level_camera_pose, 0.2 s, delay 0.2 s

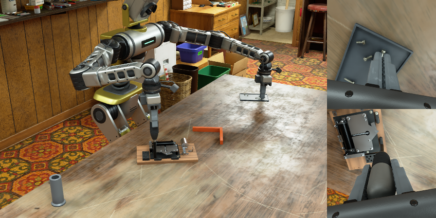R -48 678 1515, 4 100 1, 13 0 -99, 32. L 502 837 2175, -3 100 0, 12 0 -99, 2. Base. Camera 853, -1 38 92, 100 2 0
R488670629504600501513500401032 L625709794497600500512500401002 B500500500

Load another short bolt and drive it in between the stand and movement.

R488670629503600501516500401000 L626707793497600500512500401000
